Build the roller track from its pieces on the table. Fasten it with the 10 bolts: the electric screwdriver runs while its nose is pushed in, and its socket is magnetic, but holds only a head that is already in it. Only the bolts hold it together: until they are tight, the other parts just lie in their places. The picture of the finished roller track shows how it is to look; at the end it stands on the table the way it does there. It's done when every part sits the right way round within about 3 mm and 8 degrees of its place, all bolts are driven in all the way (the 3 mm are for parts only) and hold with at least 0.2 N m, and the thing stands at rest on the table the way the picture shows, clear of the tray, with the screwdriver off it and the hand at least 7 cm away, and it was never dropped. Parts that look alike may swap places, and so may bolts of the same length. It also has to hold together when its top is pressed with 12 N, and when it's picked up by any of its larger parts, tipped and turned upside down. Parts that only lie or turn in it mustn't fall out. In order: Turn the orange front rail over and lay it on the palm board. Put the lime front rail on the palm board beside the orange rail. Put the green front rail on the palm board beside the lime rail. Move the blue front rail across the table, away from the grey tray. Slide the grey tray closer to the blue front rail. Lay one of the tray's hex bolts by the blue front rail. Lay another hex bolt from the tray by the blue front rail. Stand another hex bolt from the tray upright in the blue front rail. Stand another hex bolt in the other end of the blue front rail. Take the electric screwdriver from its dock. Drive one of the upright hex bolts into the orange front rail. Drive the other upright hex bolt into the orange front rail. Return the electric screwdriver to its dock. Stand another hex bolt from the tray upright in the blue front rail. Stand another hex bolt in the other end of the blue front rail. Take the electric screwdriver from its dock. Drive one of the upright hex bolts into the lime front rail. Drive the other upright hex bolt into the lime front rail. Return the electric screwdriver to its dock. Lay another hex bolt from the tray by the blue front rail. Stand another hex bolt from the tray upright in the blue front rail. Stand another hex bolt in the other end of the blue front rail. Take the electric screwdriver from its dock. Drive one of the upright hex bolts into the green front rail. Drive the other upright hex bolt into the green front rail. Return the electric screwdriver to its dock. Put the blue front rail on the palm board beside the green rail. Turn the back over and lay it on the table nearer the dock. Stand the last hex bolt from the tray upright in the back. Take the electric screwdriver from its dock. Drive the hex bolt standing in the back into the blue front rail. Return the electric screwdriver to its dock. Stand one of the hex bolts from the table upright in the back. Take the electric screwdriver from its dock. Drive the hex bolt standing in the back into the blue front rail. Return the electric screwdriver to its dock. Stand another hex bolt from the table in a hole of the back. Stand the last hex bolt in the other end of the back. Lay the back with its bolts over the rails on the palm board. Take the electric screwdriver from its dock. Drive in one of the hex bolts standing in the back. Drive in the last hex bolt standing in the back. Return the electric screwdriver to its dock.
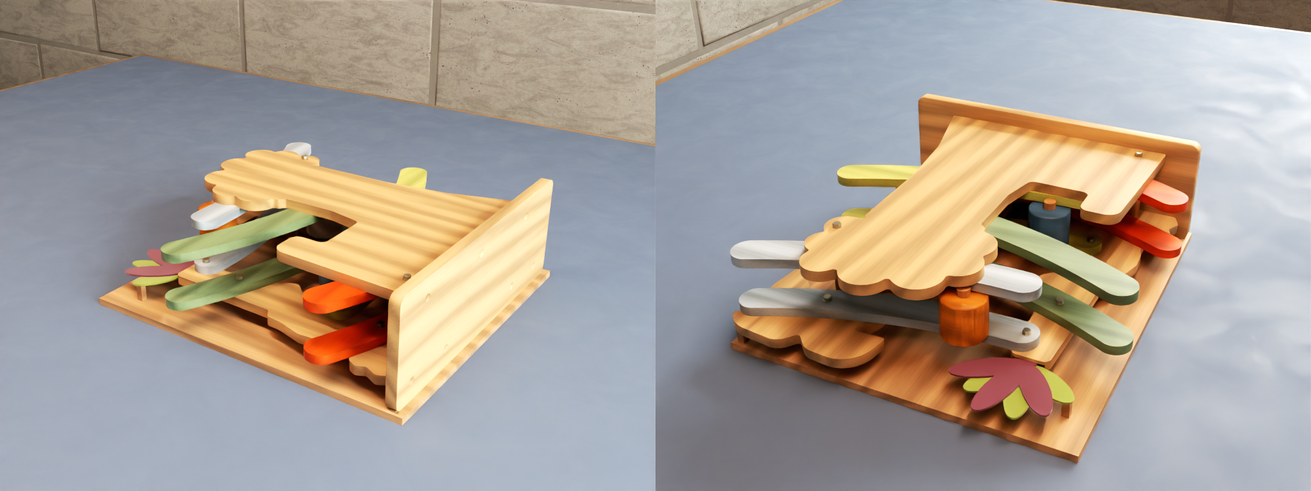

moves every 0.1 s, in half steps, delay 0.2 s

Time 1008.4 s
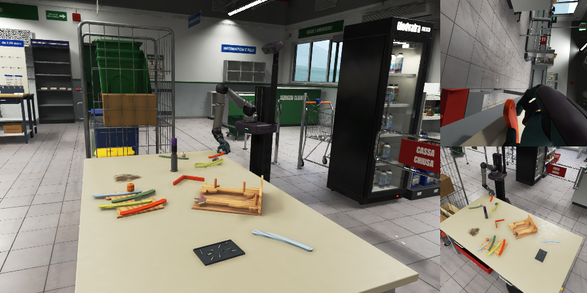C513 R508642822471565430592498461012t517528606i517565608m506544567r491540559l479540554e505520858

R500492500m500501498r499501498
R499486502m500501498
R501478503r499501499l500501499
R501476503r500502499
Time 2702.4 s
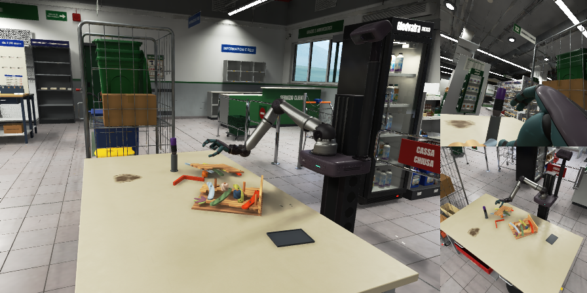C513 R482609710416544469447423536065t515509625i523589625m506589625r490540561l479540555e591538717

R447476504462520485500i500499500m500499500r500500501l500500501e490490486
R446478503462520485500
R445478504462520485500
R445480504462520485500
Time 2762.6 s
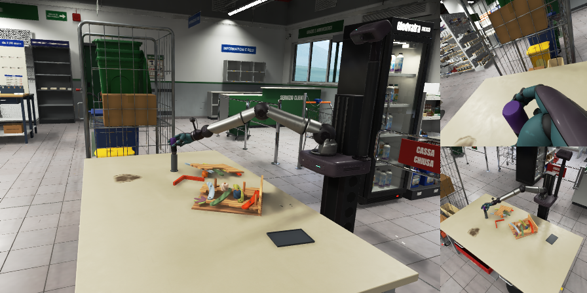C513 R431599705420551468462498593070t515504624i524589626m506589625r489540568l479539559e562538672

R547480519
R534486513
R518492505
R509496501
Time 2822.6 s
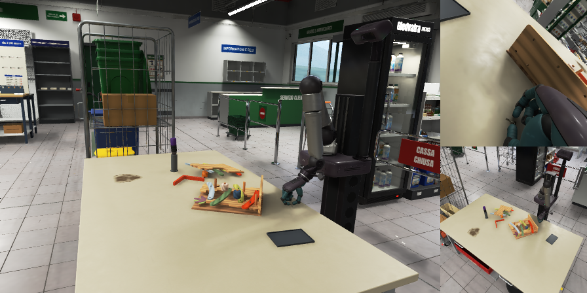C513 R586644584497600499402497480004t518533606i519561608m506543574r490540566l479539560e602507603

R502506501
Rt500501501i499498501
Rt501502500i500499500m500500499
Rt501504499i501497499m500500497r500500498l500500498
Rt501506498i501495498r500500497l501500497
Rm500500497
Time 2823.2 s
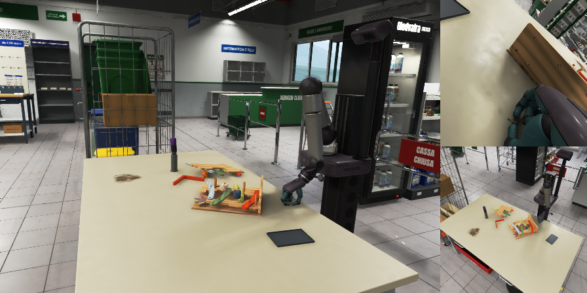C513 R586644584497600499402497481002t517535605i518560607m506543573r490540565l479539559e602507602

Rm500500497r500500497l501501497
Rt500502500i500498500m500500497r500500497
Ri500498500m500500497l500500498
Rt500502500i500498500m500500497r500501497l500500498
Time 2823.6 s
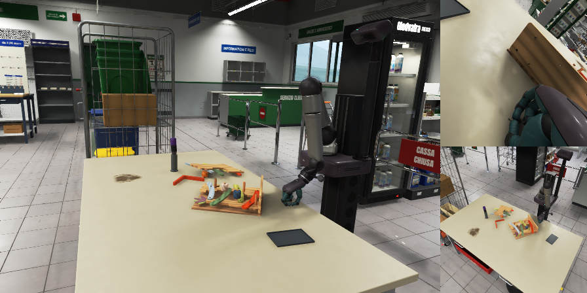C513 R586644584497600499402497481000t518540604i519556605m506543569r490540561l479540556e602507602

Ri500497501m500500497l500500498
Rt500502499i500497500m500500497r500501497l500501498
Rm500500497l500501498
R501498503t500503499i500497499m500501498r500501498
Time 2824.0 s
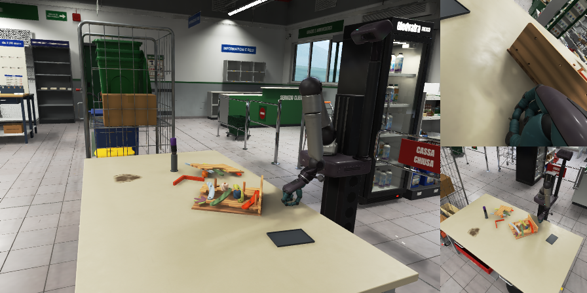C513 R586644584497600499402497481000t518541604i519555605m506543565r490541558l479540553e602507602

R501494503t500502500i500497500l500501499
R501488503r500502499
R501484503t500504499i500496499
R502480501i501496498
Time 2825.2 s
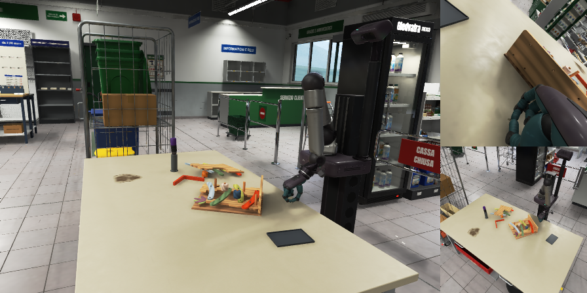C513 R587639584497600499402497481000t518541606i519554607m506545562r490543556l478541551e606502606

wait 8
R501498503t500504498
R498492506502500501500t500503498i500496497
R498486511503500499500
R495476516506500499500t500503499i500497498
R492468523509504497500t501502499m500500501
R489460531514508497500
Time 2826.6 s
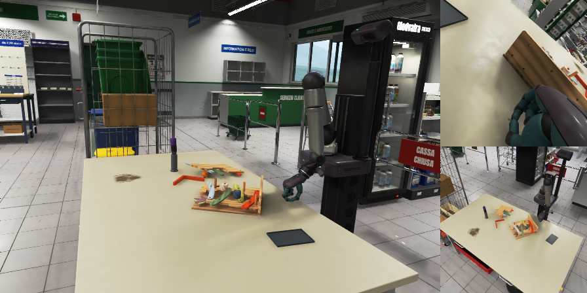C513 R586638585498600501402498481000t518541605i519554607m506545562r490543556l478541551e607500608

R487456537517512497500r500500501
R486454546517514497500t500502499m500499501
R481456554517516497500l501500501
R478458559517518497500m500500501
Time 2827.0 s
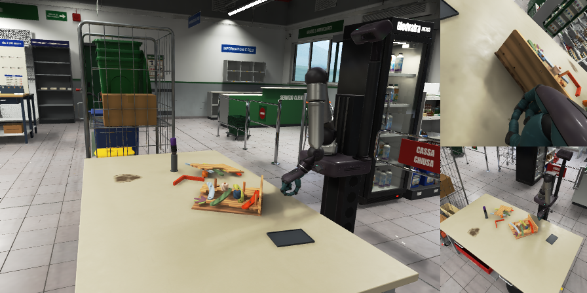C513 R584631590500600508401501485000t518541605i519554607m506545563r490543557l478541551e613493616

R475460560517518497500m500500501r500499500
R473464563517518497500
R472470568517516497500r500499500
R470474571516516498500
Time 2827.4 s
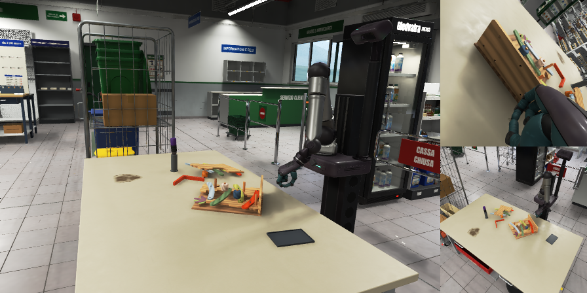C513 R581625599503599517400504494000t518541605i519554607m506545564r490543557l479541552e617489623

R467474572514516497500
R464474570513514499500
R459474566513514499500
R457476562512512500500
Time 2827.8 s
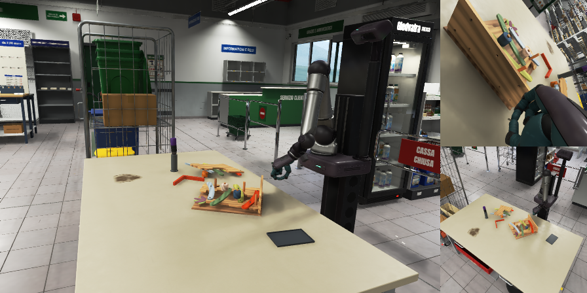C513 R576619612507596526400506506000t518541605i519554607m506544564r490542557l479541552e619486631

R455480561512512500500
R452484562509512501500
R452488562509510501500m500500501
R453490565509510501500
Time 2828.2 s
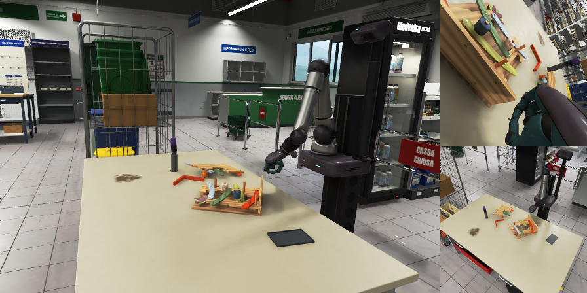C513 R568615623510594532401505514000t518541605i519554607m506544564r490542557l479541552e619485635

R453492565509510501500
R450490565507510500500
R448490564506508502500t500501500
R447490563506508502500
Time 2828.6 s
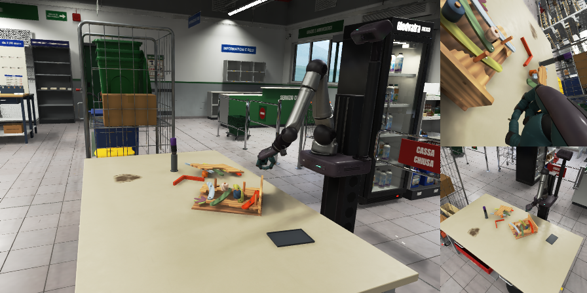C513 R560614634512593536402504520000t518541605i519554607m506544565r490542557l479541552e616486636

R447492563506508502500
R446494560506508502500
R447496559503506502500
R445496557503506502500
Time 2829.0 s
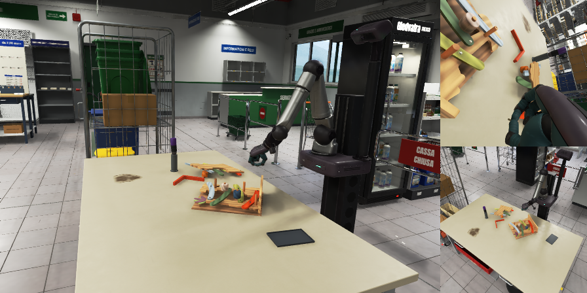C513 R551612645513591538403503525000t518541606i519554607m506544565r490542557l479541552e612487638

R445496557503506502500
R442498555503506502500
R442500553503506502500
R437502552502504504500
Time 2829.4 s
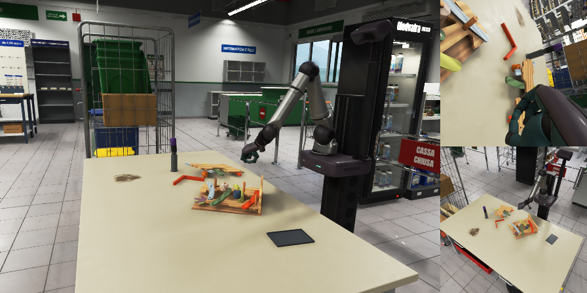C513 R541612655514591540404502529000t518541606i519554607m506544565r490542557l479541552e607489639

R435504551502504504500
R437504552502504504500
R440506551502504504500
R443504551501504503500
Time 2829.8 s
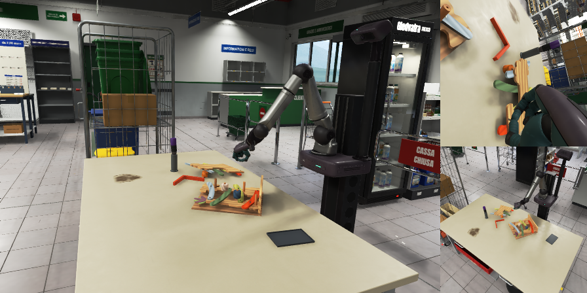C513 R530612664514590541405501532000t518541606i519554607m506544565r490542557l479541552e599492640

R441502550501504503500
R439502549501504503500
R435502548
R434504550499504504500
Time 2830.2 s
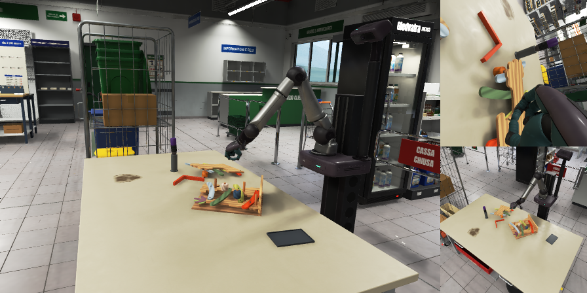C513 R520613672514590541406499534000t518541606i519554607m506544565r490542557l479541552e592496642

R435504551
R437506552499502504500
R437506552499502504500
R438506550e461534522
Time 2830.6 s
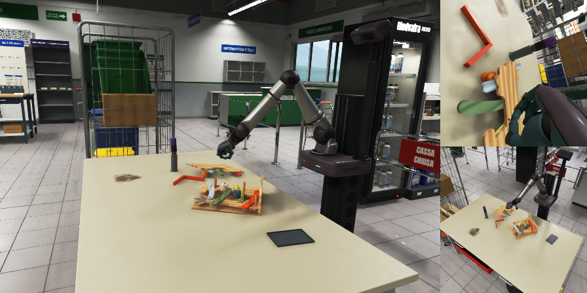C513 R508614681514590541407498536000t518541606i519554607m506544565r490542557l479541552e585501647

R438508548498502503500
R436510546498502503500
R436512546497502505500
R434512545497502505500
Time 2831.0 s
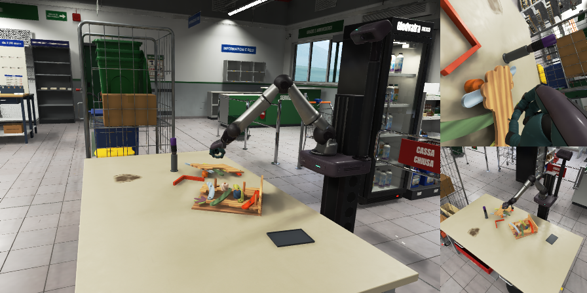C513 R497616689513591540407497537000t518541606i519554607m506544565r490542557l479541552e579507652

R434512545497502505500
R434514543497502505500
R436518539497500505500
R440522537496500507500
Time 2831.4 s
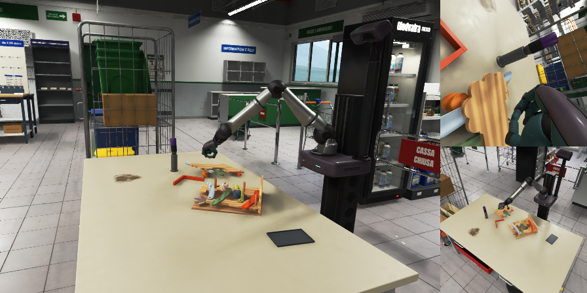C513 R485618697511592538408495539000t518541606i519554607m506544565r490542557l479541552e572515659

R447526537494500506500
R456526534494500506500
R464524526495500504500
R476518518
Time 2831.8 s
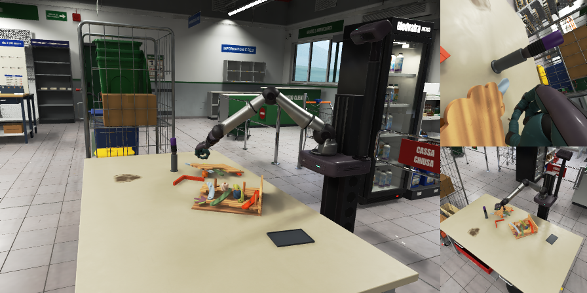C513 R475622704509593535408494539000t518541606i519554607m506544565r490542557l479541552e567524667

R486512510498500503500
hold
hold
hold
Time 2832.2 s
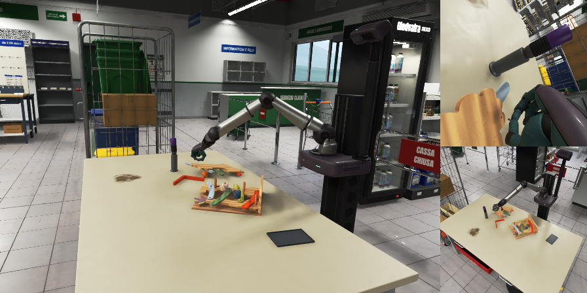C513 R470626707508594533408494539000t518541606i519554607m506544565r490542557l479541552e565528669

R503498499
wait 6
R501500498504500498500
R502500497508500496500e493506478
R501500496512500496500
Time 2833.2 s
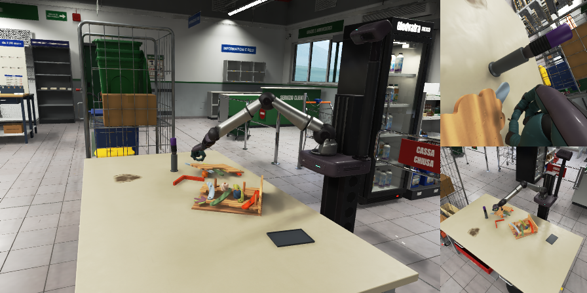C513 R470626707507594534408493539000t518541606i519554607m506544565r490542557l479541552e565528669

R502498497515502495500
R502498497516502494500
R502498497517502492500
R501500496517502492500
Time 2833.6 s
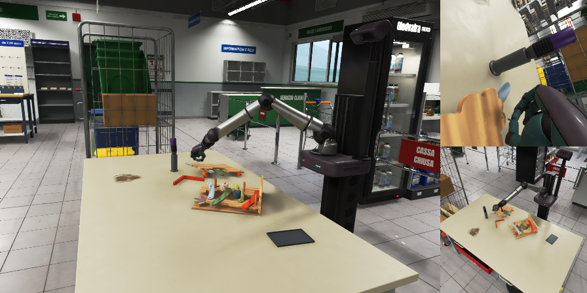C513 R470626707511591541408493539000t518541606i519554607m506544565r490542557l479541552e563530664

R501500496519502493500
R501500496519502493500
R501500496519500493500
R501502496519500493500
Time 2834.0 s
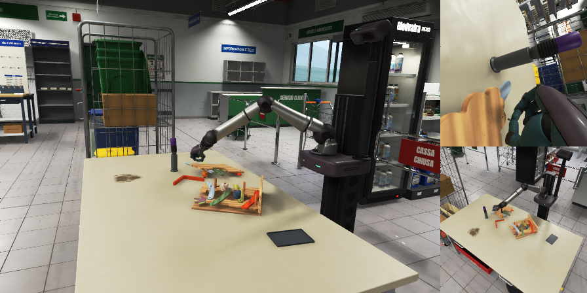C513 R470626707515585550408493539000t518541606i519554607m506544565r490542557l479541552e562533660

R501502498519502493500
R499502497519502493500
R499502497517502492500
R501500498516500494500
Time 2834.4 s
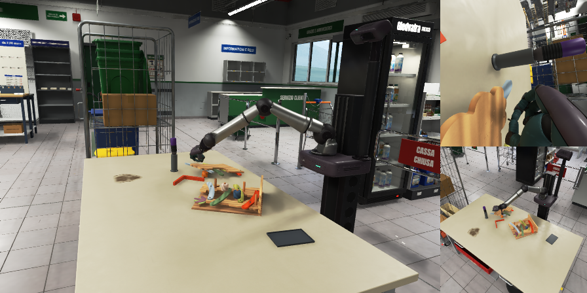C513 R470627706519579559408493539000t518541606i519554607m506544565r490542557l479541552e560536656

hold
R501498498506500499500
hold
hold
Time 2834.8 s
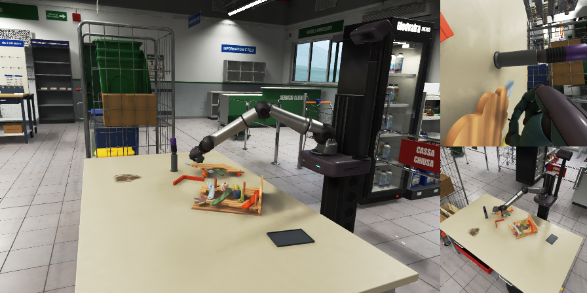C513 R470627706521574564408493539000t518541606i519554607m506544565r490542557l479541552e559539654

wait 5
R501500498503500499500
R502502494509500497500
R501504491516500494500
R500506493516502494500
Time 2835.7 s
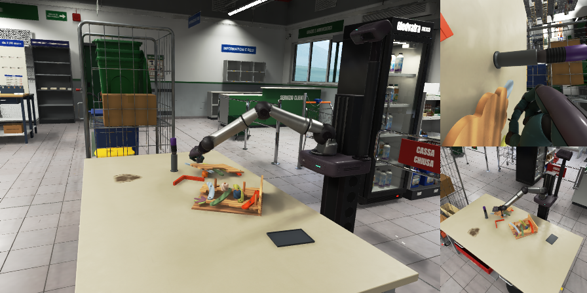C513 R470627706522573565408493539000t518541606i519554607m506544565r490542557l479541552e558540653

R499506494513502494500
R499504497509502497500
R501504498507500497500
hold
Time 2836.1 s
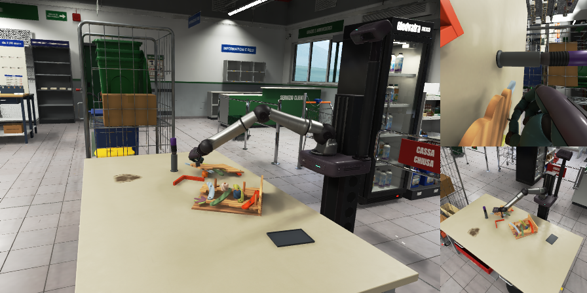C513 R470628705525566571408493539000t518541606i519554607m506544565r490542557l479541552e557545650

R502502501
R501500503503500499500
R501500503504500498500
R501498503506500499500
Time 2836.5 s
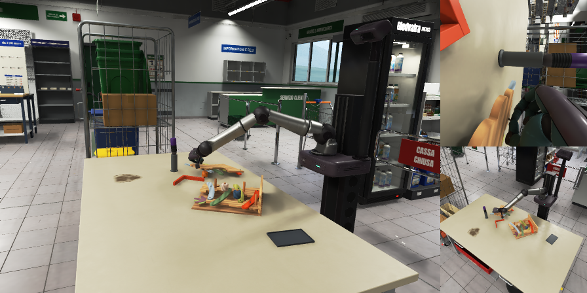C513 R469628705526564572408493539000t518541606i519554607m506544565r490542557l479541552e556546650

R500498500506500499500
R500496500506500499500
R500498500506500499500
R502498501505500496500
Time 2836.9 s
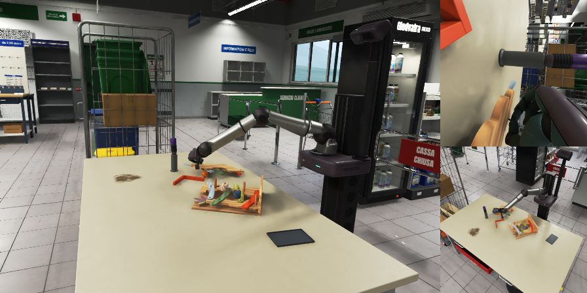C513 R469628706526562574408493539000t518541606i519554607m506544565r490542557l479541552e556547649

R502500501504500498500
R504500501
R506498499
R507498500
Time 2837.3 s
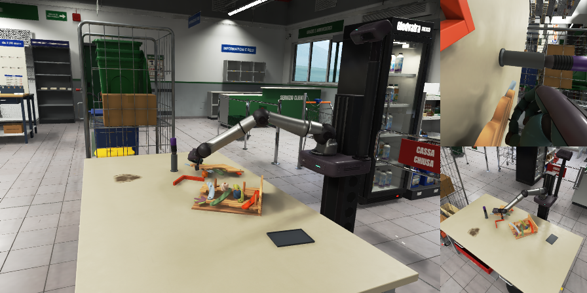C513 R469628706527560576408493539000t518541606i519554607m506544565r490542557l479541552e556549649

hold
hold
R502500501
R500500500
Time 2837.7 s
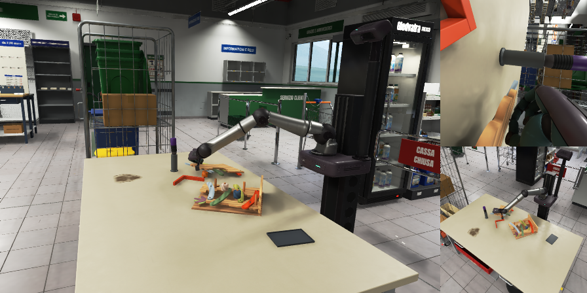C513 R470628706527559576408493539000t518541606i519554607m506544565r490542557l479541552e556548649

Rt500502499
R500498500
hold
hold
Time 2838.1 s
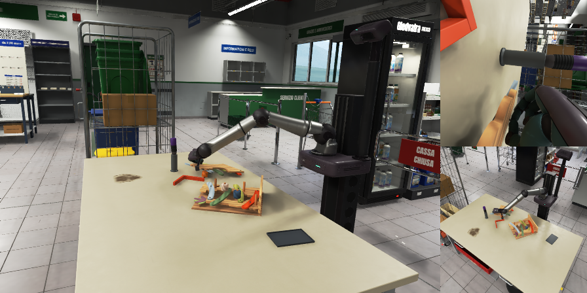C513 R469628706527560576408493539000t518540606i519554607m506544565r490542557l479541552e556548649

R502498501
hold
hold
hold
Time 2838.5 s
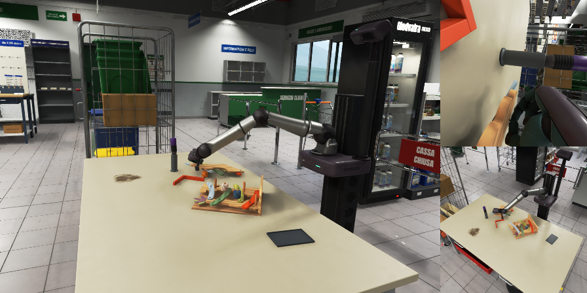C513 R469628706527560576408493539000t518540606i519553607m506544565r490542557l479541552e556549649

hold
hold
R503498499504502498500
R501498498509502497500
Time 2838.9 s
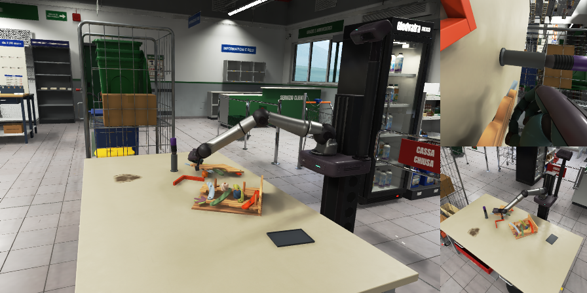C513 R469628706527560576408493539000t518540606i519553607m506544565r490542557l479541552e556549649

R501500496516502494500
R501500496520502492500
R502500494519502493500t500502499i501498499
R502498497513500494500t500501500i500499500
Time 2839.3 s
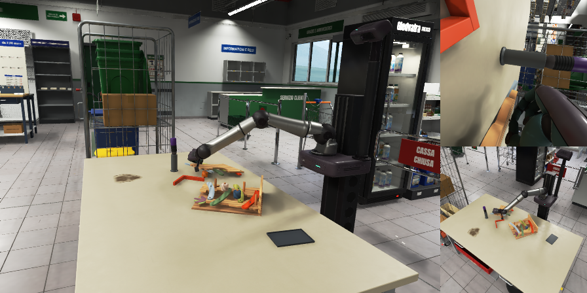C513 R469628706530554579408493539000t518540606i519553607m506544565r490542557l479541552e555553648

Rt500499500i500501500
hold
Rt500498500i500501500
Rt500497500i500503500m500500502r500500502l500499502
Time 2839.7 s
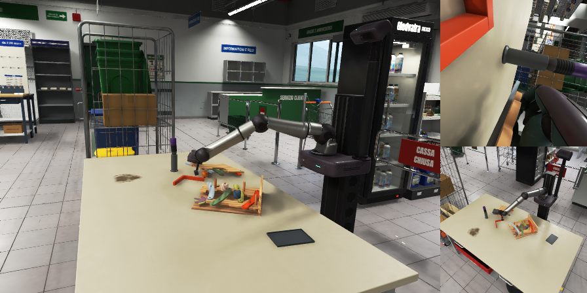C513 R469628705531547582408493539000t518540606i519554607m506544565r490542557l479541552e555555646

Rm500499505r500497503l500500503
Ri499502501m500500504r500499506l500500503
Ri499501501m500500506l500500503
Rt500499500r500500505l500499504
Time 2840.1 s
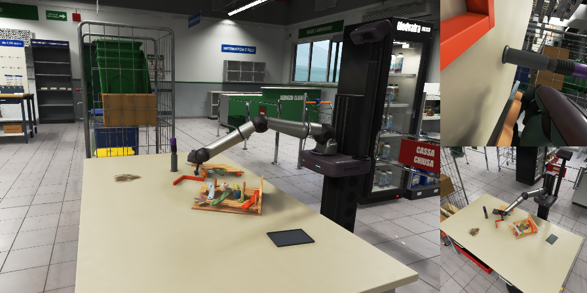C513 R469628705531547582408493539000t518537606i519557607m506544569r490540560l478541555e555555646

Rt500496500i500503500m500500502r500500503l500498503
Rm500500502l500499502
hold
hold
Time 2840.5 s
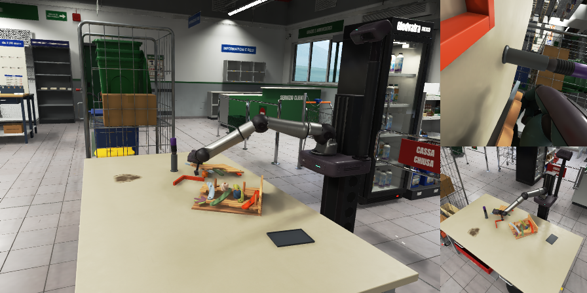C513 R469628705531547582408493539001t518535606i518559608m506544573r490540566l478540559e555555646

hold
R501494498
R501488498496500502500
R501476496489500505500
R499466494482500510500i500501500
